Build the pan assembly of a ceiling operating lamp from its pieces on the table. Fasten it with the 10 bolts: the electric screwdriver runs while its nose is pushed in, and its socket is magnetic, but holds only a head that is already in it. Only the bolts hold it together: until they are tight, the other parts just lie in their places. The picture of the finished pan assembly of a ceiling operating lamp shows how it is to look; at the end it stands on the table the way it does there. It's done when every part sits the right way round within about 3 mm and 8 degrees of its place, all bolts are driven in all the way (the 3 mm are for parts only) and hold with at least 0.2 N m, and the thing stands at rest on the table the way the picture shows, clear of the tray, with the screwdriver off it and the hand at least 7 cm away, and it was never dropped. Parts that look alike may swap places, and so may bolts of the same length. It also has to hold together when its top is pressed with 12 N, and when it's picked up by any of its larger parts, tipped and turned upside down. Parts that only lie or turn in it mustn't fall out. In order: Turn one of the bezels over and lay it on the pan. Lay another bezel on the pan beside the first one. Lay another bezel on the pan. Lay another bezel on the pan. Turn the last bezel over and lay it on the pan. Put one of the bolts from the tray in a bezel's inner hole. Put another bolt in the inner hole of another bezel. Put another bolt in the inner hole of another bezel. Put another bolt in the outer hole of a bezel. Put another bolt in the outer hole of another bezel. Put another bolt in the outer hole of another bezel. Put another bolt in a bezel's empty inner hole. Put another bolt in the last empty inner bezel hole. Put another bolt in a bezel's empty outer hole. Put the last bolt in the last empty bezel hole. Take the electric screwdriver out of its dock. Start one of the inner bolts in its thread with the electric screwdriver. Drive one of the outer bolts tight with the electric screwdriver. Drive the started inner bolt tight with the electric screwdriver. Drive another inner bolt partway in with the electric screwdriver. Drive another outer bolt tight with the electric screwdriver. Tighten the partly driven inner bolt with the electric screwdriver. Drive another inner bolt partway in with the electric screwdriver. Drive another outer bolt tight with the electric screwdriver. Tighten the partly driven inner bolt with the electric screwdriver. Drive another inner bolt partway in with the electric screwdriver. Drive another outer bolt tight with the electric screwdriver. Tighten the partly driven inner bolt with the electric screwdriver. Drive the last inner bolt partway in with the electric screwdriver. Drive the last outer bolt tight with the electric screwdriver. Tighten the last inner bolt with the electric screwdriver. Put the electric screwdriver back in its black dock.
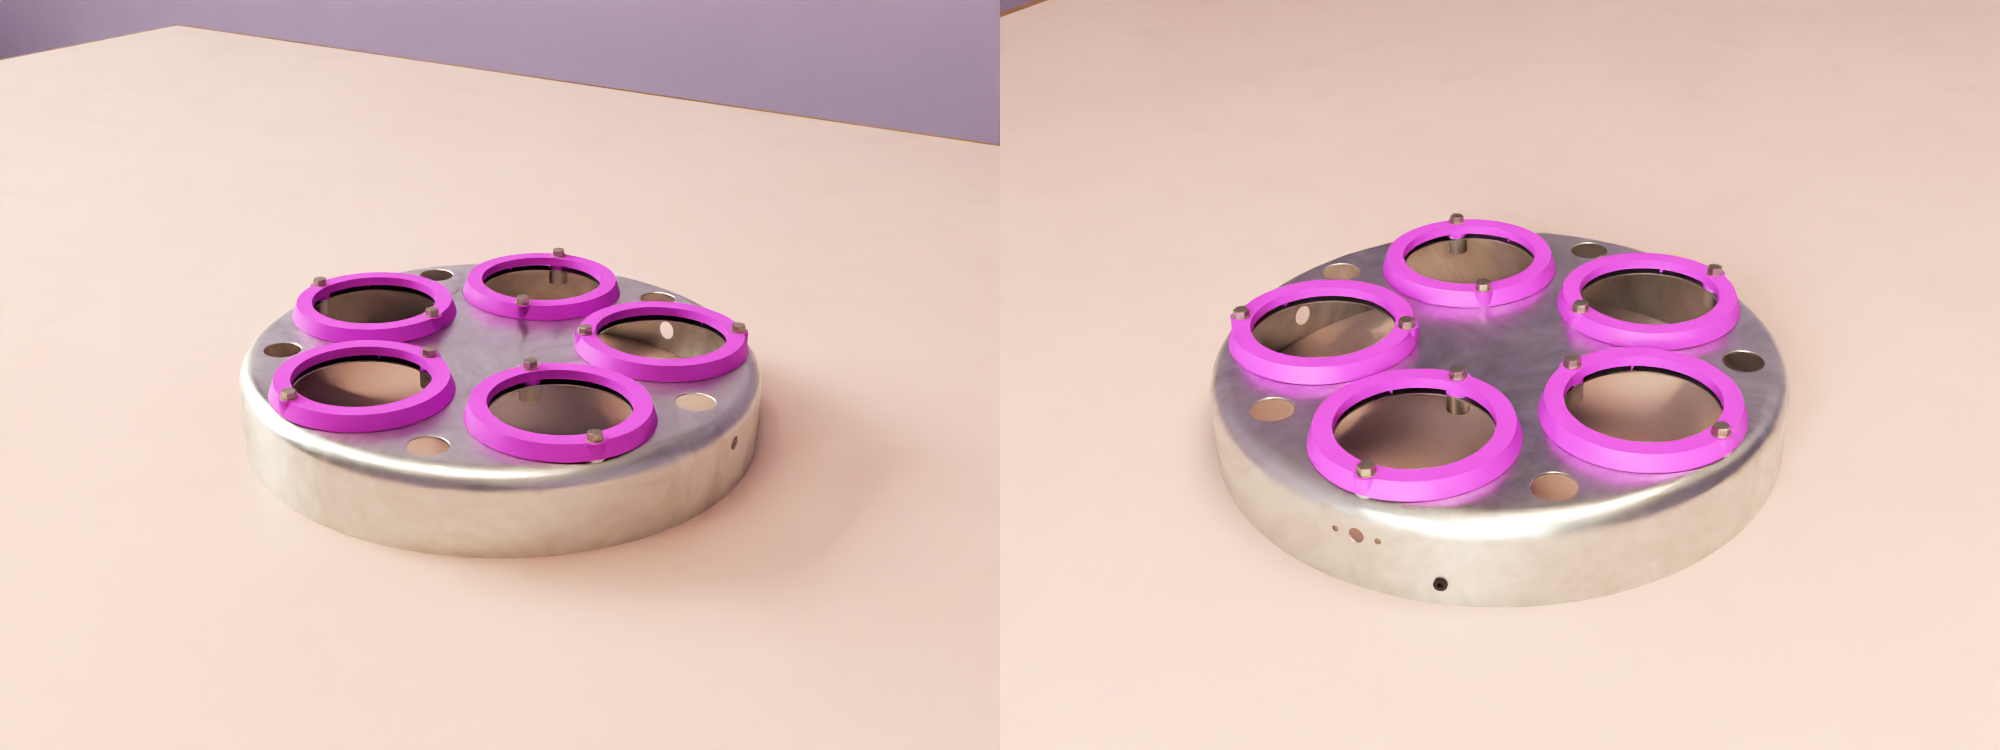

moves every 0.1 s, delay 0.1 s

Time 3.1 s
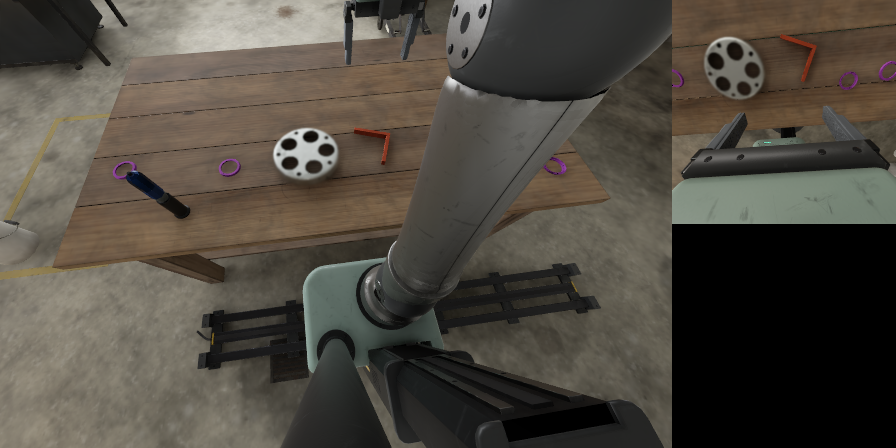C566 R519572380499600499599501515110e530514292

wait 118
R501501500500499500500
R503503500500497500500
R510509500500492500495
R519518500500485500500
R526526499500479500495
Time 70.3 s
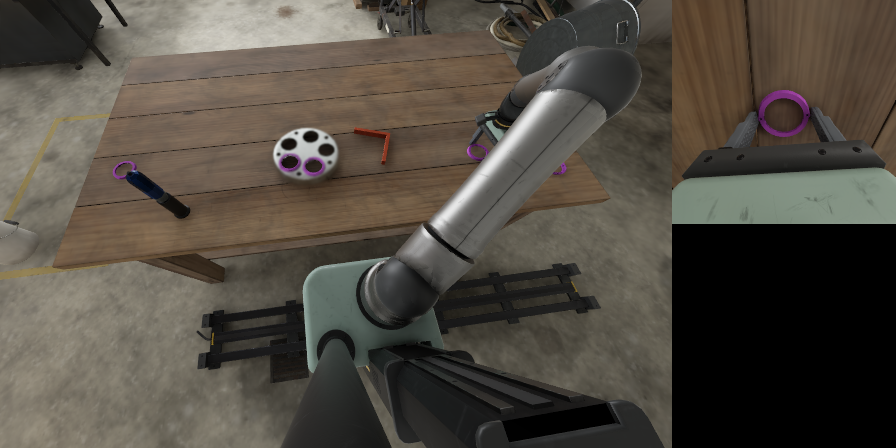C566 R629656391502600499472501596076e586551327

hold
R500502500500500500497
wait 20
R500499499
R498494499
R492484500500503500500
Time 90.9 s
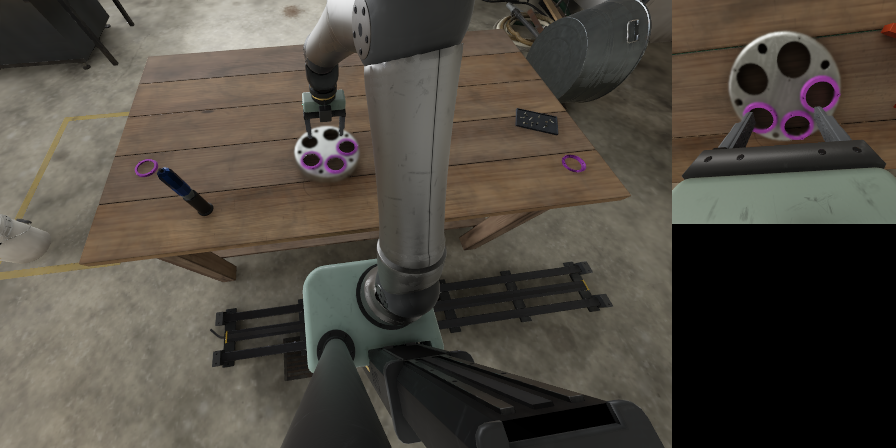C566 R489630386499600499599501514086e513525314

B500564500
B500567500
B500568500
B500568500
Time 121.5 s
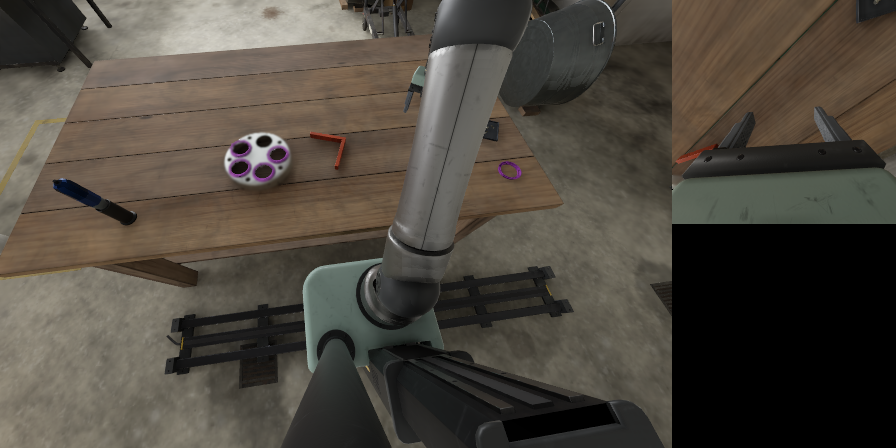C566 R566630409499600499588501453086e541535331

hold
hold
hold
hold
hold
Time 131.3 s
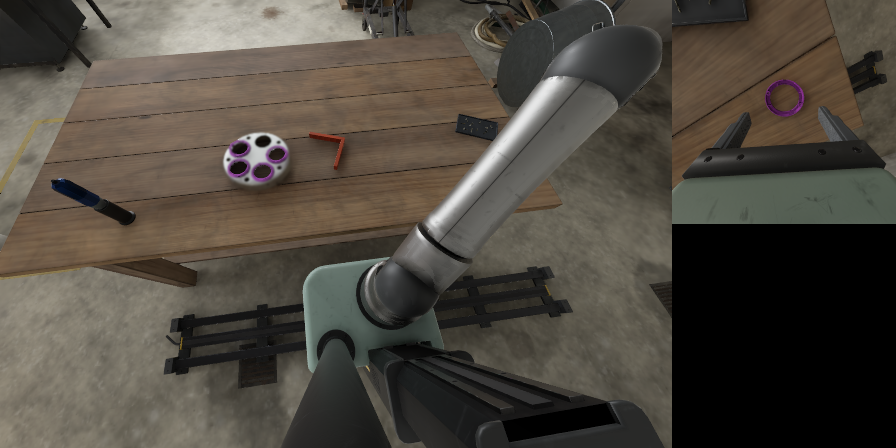C566 R644640372499600499594501466098e580544324

R503507501500525500500
R502511500500518500500
R501513499500511500500
R500512499500505500500
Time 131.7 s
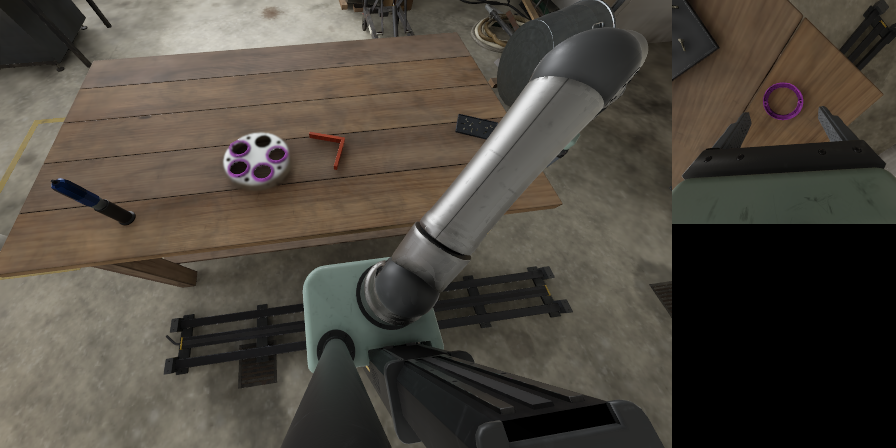C566 R645642373499600500575501434098e580546327

R500508500
R500504500
hold
hold
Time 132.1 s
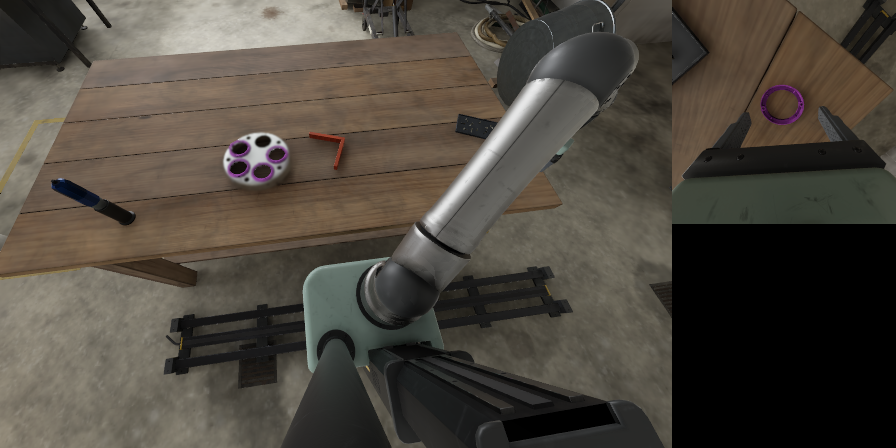C566 R646646373499600500572501430098e580547328

hold
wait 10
R500502500500500500497
R499505501
R499510501500499500494
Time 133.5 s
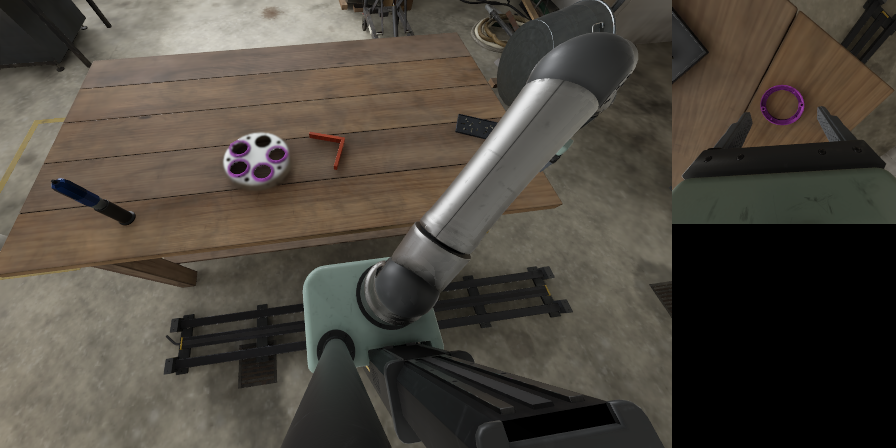C566 R646647373499600500572501430095e580547328

R499516501500498500500
R500518501
R500515501
R501510499
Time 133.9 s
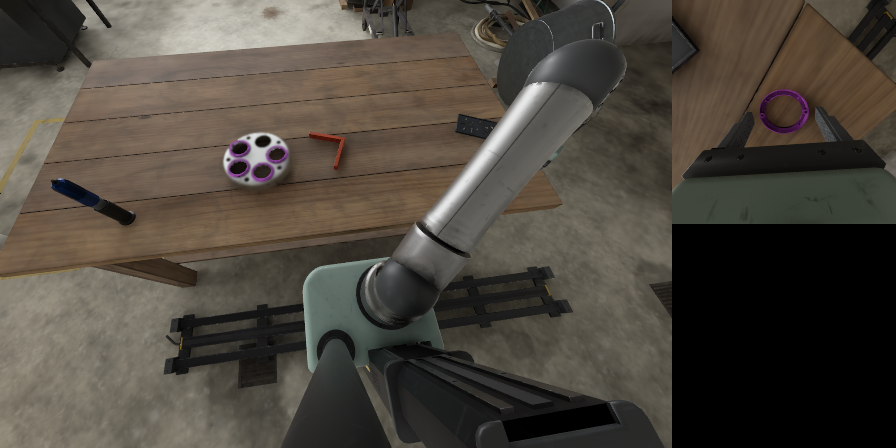C566 R645653373499600500573501432089e582550329

R501505499
R501502499500500500503
hold
R500501500500500500496
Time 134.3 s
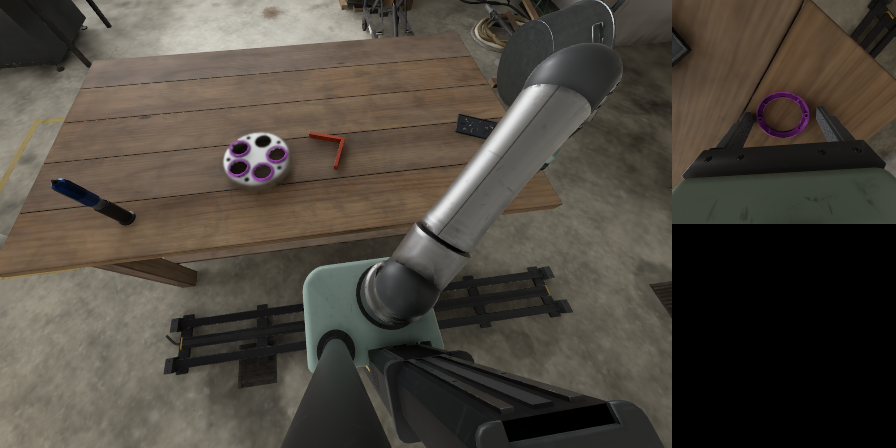C566 R645656373498600500573501432092e582551330

hold
hold
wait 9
R500500500499500500497
hold
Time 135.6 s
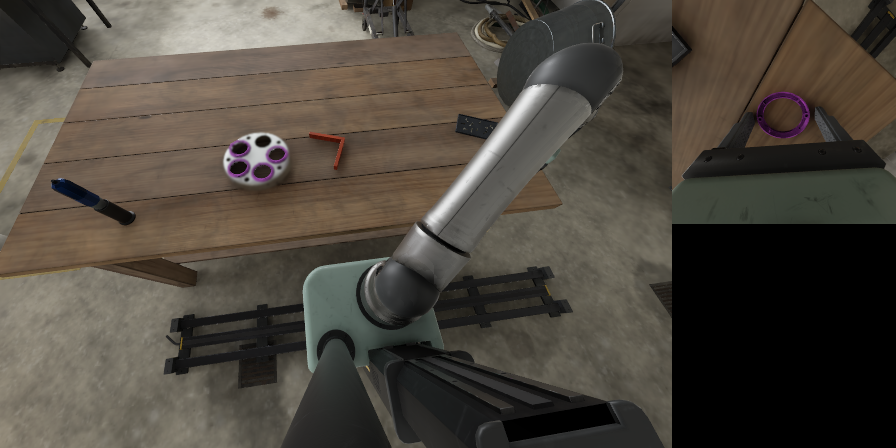C566 R645656373498600500573501432088e583551330

hold
R501501500500500500497
hold
R500501500500500499497
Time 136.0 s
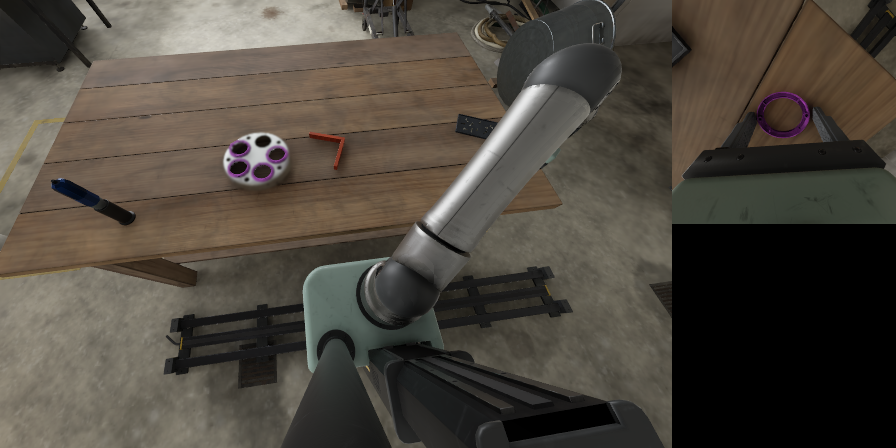C566 R645655373498600499573501432082e583552330

R500500500500500499500
R500501500500500500497
hold
R500500500500500500497
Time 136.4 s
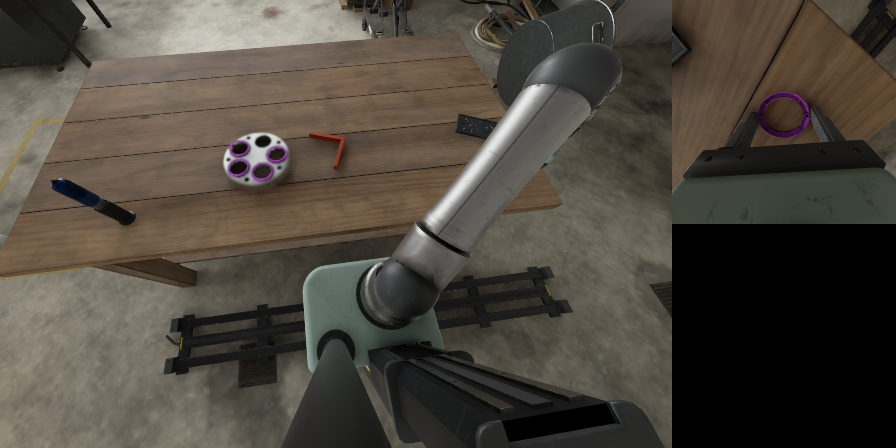C566 R645655373499600500573501432076e583551330

hold
R500500500500500500497
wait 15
R500500500500500500496
R500500500501500498508
R500500500503500496500
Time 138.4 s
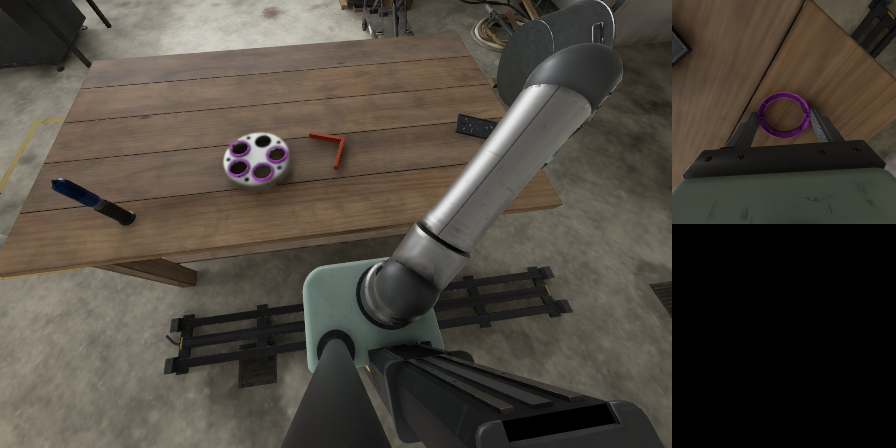C566 R645656373498600500573501432074e583551330

R500499500509500491500
R499498500516500485500
R499498500520500481500
R499497501522500479500
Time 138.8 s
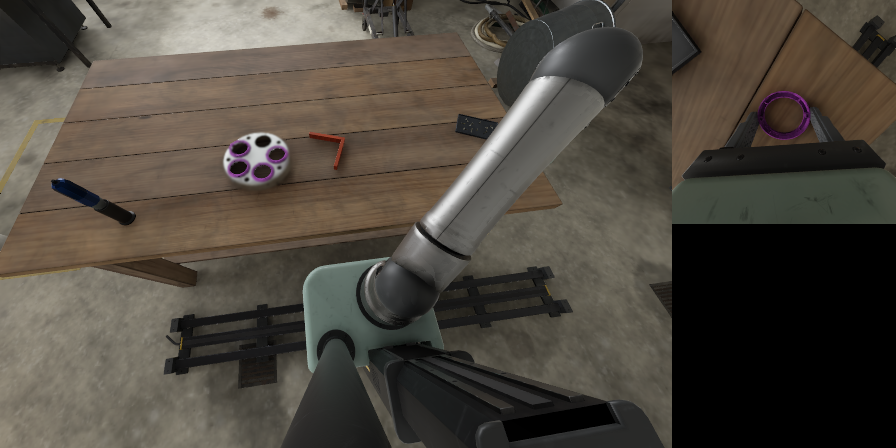C566 R645655373512598514573501432074e579544325

R499498500520500481500
R499499498516500484500
R500499499514500486500
R500499500514500486500e533509462
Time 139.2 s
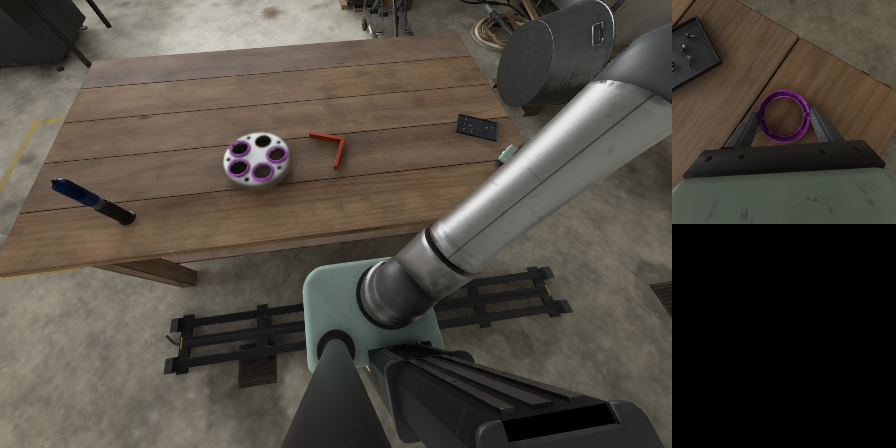C566 R645655373541581543573499432074e589536302

R500499500514500486500
R499495501511499489500
R499489501506499495500
R495482500498498502500
